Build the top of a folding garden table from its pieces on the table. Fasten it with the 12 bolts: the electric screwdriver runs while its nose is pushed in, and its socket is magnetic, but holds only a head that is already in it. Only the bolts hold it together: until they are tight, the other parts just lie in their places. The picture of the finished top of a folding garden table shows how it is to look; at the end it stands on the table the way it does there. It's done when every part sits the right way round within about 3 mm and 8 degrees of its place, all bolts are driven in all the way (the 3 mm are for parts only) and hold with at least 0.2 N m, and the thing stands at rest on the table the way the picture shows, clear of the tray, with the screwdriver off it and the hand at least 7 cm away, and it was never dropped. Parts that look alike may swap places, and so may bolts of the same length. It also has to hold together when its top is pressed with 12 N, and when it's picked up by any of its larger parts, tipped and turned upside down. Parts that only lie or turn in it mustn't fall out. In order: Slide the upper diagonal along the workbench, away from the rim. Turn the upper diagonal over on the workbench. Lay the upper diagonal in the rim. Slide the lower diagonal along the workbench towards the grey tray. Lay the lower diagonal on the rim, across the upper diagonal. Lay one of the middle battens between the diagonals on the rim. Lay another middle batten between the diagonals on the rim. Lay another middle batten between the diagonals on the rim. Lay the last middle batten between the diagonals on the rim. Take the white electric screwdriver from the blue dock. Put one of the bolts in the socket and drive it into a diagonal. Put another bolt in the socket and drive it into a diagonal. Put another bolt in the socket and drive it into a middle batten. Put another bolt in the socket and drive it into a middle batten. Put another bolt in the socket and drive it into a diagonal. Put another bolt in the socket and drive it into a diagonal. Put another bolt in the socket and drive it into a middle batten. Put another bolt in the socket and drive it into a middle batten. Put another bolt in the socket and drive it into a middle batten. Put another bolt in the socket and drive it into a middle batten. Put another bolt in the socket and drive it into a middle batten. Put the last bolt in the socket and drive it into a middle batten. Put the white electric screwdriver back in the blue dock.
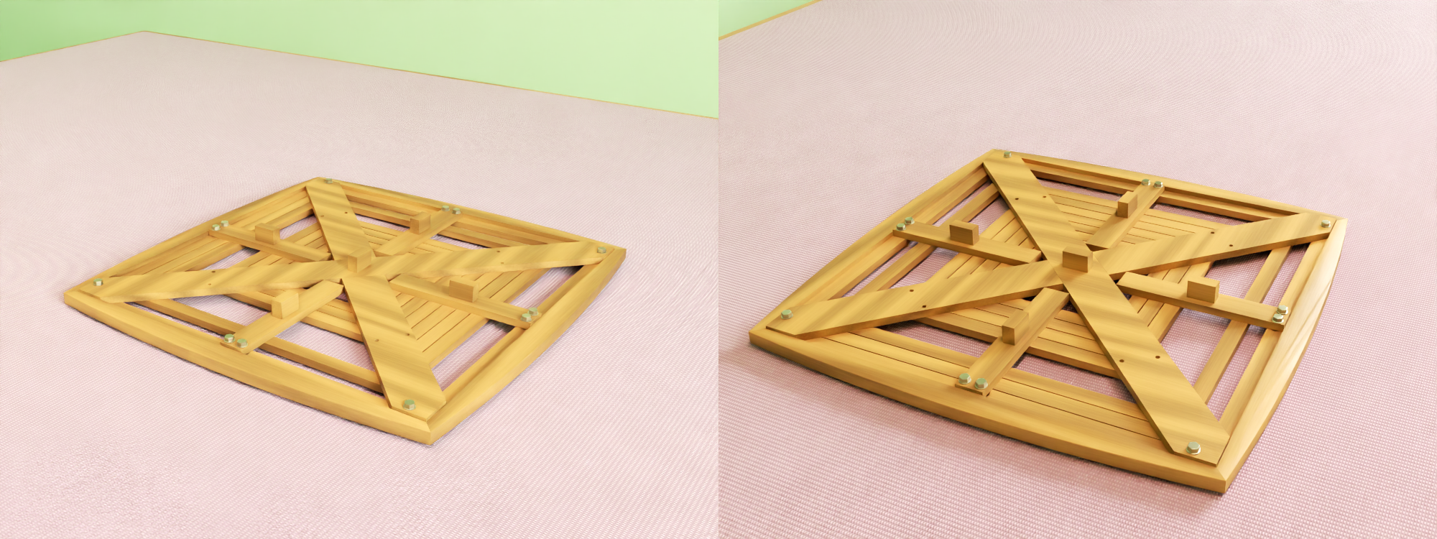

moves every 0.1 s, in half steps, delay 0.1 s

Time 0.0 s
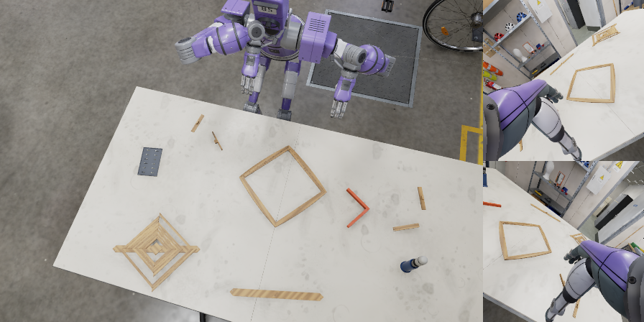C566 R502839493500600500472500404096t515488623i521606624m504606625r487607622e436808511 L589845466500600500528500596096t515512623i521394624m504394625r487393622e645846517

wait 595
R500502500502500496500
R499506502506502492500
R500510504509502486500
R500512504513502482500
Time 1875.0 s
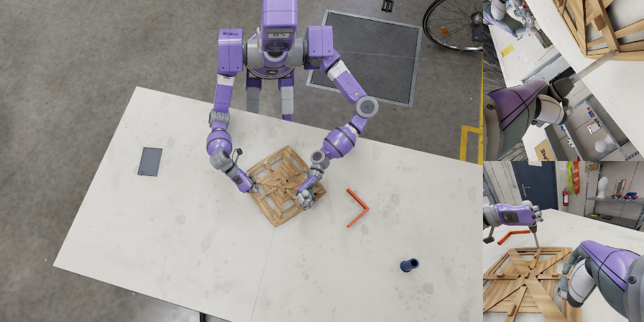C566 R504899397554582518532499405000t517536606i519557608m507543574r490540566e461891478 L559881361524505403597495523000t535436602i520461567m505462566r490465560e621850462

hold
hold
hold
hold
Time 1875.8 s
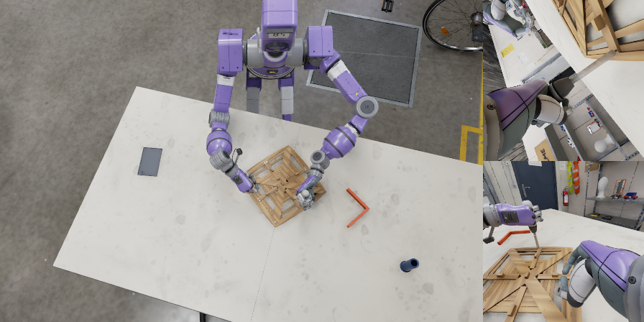C566 R504899397554582518532499405000t517536606i519557608m507543574r490540566e461891478 L559881361524505403597495523000t535436602i520461567m505462566r490465560e621850462

hold
hold
hold
hold
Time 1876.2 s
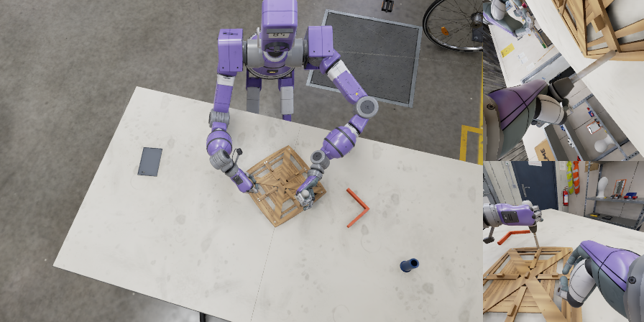C566 R504899397554582518532499405000t517536606i519557608m507543574r490540566e461891478 L559881361524505403597495524000t535436602i520461567m505462566r490465560e621850462

hold
hold
hold
Lm500493493
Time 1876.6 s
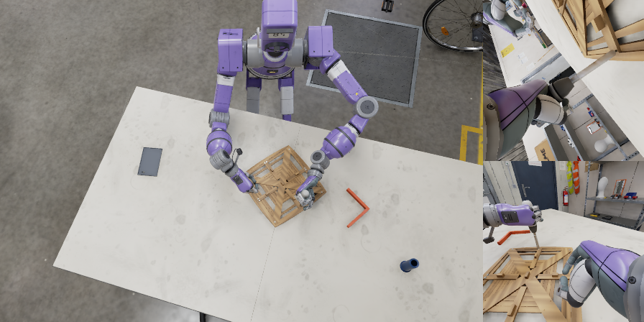C566 R504899397554582518532499405000t517536606i519557608m507543574r490540566e461891478 L559881361524505403597495523000t535436602i520461567m505462566r490465560e621850462

hold
hold
hold
hold
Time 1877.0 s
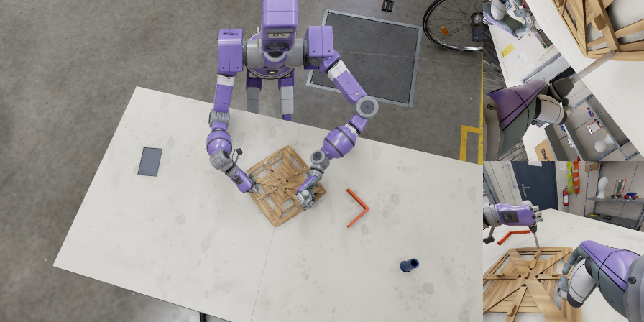C566 R504899397554582518532499405000t517536606i519557608m507543574r490540566e461891478 L559881361524505403597495523000t535436602i520462567m505463566r490465560e621850462

Lm501492494
hold
hold
hold
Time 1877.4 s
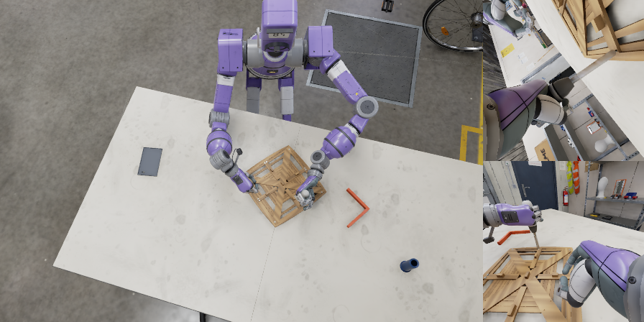C566 R504899397554582518532499405000t517536606i519557608m507543574r490540566e461891478 L559881361524505403597495523000t535436602i520461567m506462566r490465560e621850462

Lm500492494
hold
hold
hold
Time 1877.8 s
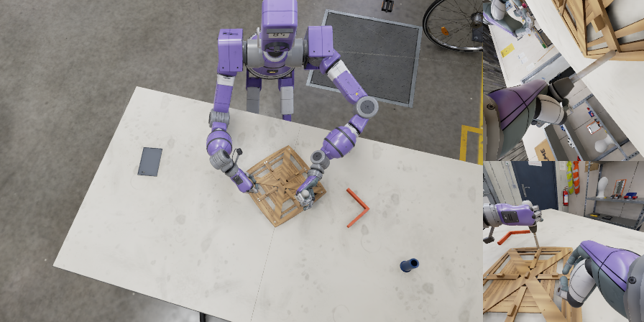C566 R504899397554582518532499405000t517536606i519557608m507543574r490540566e461891478 L559881361524505403597495523000t535436602i520461567m506462566r490465560e621850462

hold
Lm499492494
hold
hold
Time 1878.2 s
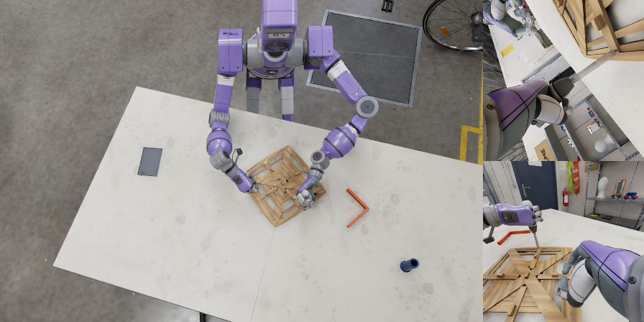C566 R504899397554582518532499405000t517536606i519557608m507543574r490540566e461891478 L559881361524505403597495523000t535436602i520461567m505462566r490465560e621850462

hold
hold
hold
hold
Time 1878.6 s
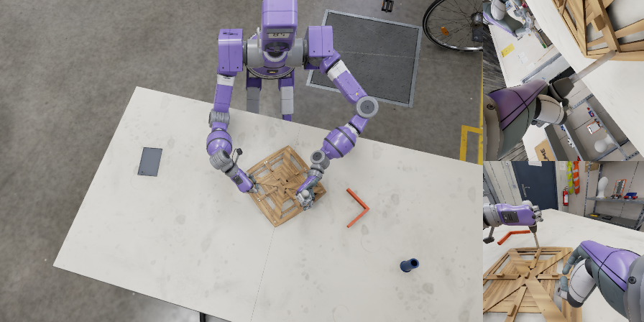C566 R504899397554582518532499405000t517536606i519557608m507543574r490540566e461891478 L559881361524505403597495524000t535436602i520461567m505462566r490465560e621850462

hold
hold
hold
hold
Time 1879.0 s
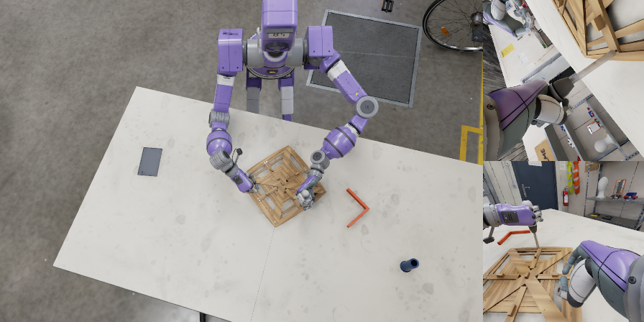C566 R504899397554582518532499405000t517536606i519557608m507543574r490540566e461891478 L559881361524505403597495523000t535436602i520461567m505462566r490465560e621850462

Lm500492493
hold
hold
hold
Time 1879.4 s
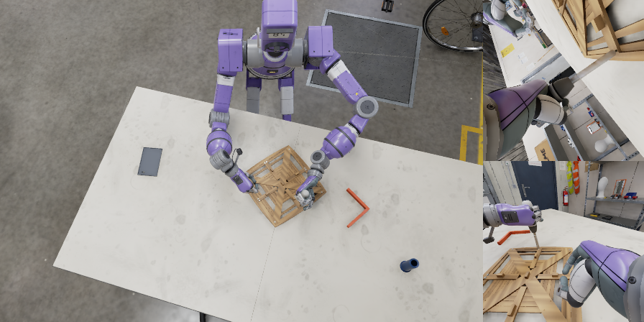C566 R504899397554582518532499405000t517536606i519557608m507543574r490540566e461891478 L559881361524505403597495523000t535436602i520462567m505462566r490465560e621850462

Lm501492494
hold
hold
hold
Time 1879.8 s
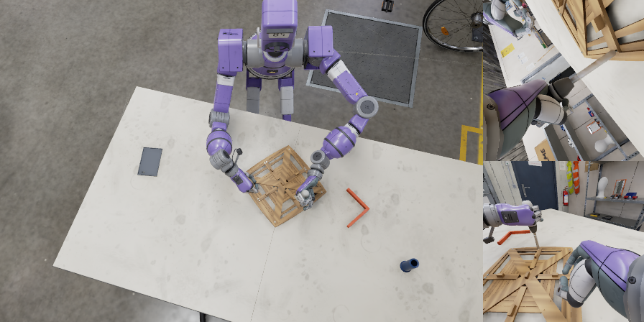C566 R504899397554582518532499405000t517536606i519557608m507543574r490540566e461891478 L559881361524505403597495523000t535436602i520461567m506462566r490465560e621850462

hold
hold
Lm500492494
hold
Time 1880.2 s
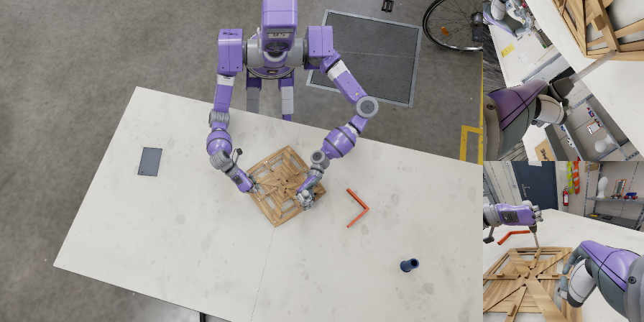C566 R504899397554582518532499405000t517536606i519557608m507543574r490540566e461891478 L559881361524505403597495523000t535436602i520461567m506462566r490465560e621850462

Lr499492494
Lm499492493
hold
hold
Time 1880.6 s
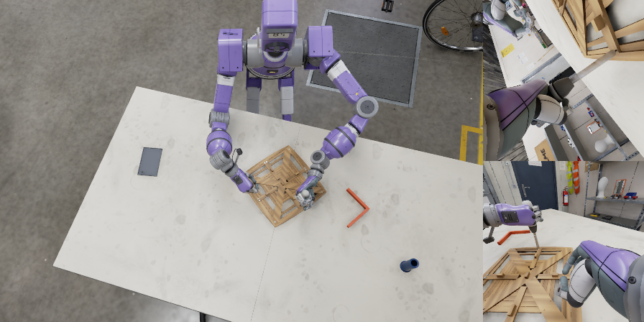C566 R504899397554582518532499405000t517536606i519557608m507543574r490540566e461891478 L559881361524505403597495523000t535436602i520461567m505462566r490465560e621850462

hold
hold
Lm500492494
L500504500
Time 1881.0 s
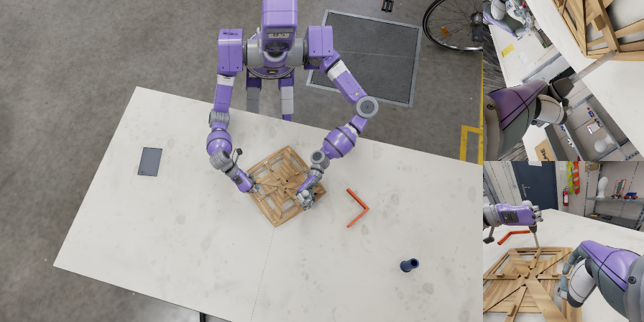C566 R504899397554582518532499405000t517536606i519557608m506543574r490540566e461891478 L559881361524505403597495524000t535436602i520462567m505462566r490465560e621850462

L500506500
L500508500
L500510500
hold
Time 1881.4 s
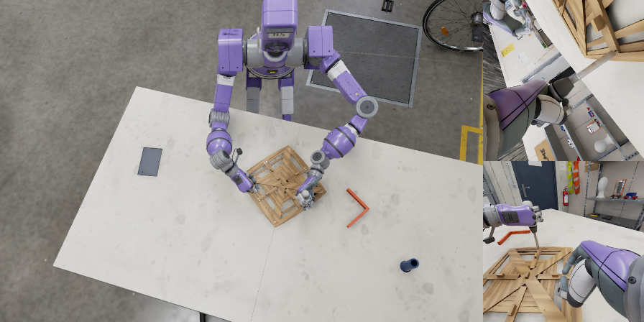C566 R504899398554582518532499405000t517536606i519557608m507543574r490540566e461891478 L559882360524505403597495524000t535436602i520462567m505462566r490465560e620850462

hold
L500508500
hold
hold
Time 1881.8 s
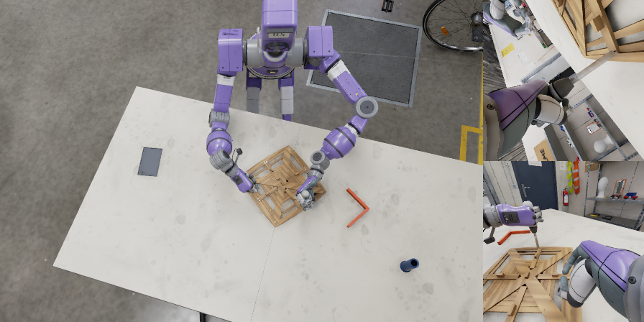C566 R504899398555582518532499405000t517536606i519557608m507543574r490540566e461891478 L559882360524505403597495523000t535436602i520462567m505462566r490465560e620850462

L499508502
L499510502
Lm501492494
hold
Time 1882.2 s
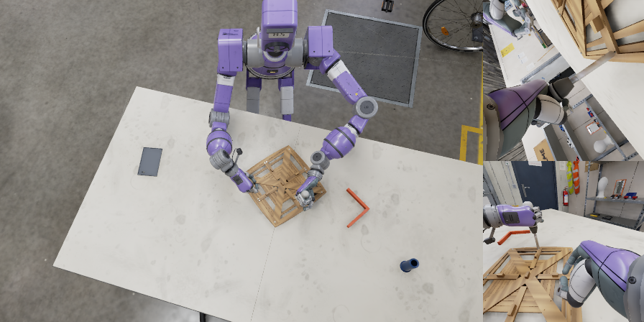C566 R504899398554582518532499405000t517536606i519557608m507543574r490540566e461891478 L559882360524505403597495523000t535436602i520462567m505462566r490465560e620850462

hold
hold
hold
hold
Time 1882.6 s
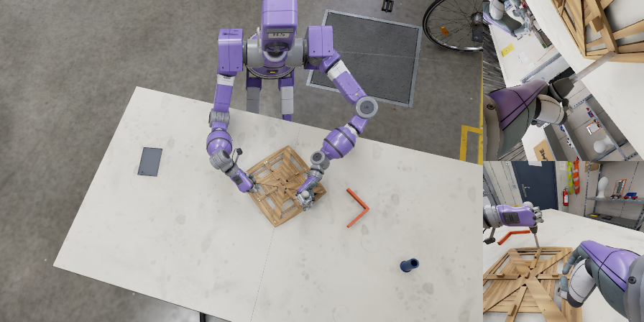C566 R504899398554582518532499405000t517536606i519557608m507543574r490540566e461891478 L559882360524505403597495523000t535436602i520462567m506462566r490465560e620850462

L499510502
hold
Lr500493493
Lm500493493
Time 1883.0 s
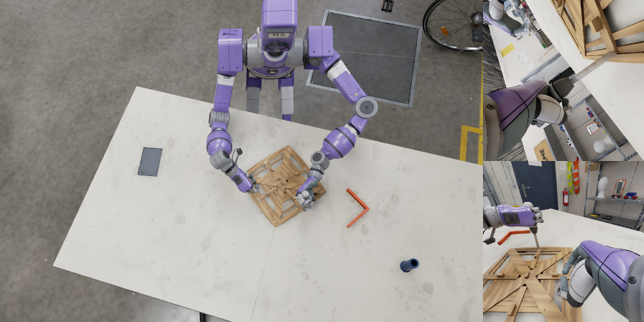C566 R504899398554582518532499405000t517536606i519557608m507543574r490540566e461891478 L559882360524505403597495523000t535436602i520462567m506462566r490465560e620850462

hold
hold
hold
Lm499492494e488620549
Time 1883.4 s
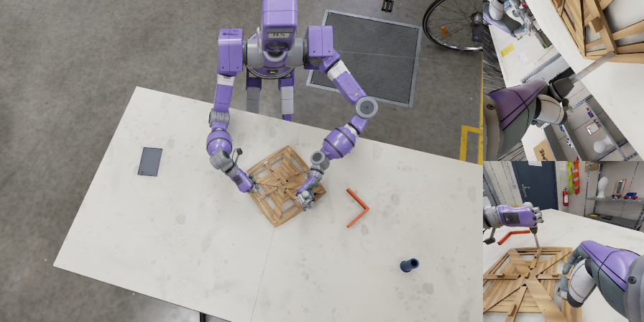C566 R504899398554582518532499405000t517536606i519557608m507543574r490540566e461891478 L559882360524506403597495523000t535436602i520462566m506463566r491465560e620850462

hold
Li501491492
hold
hold
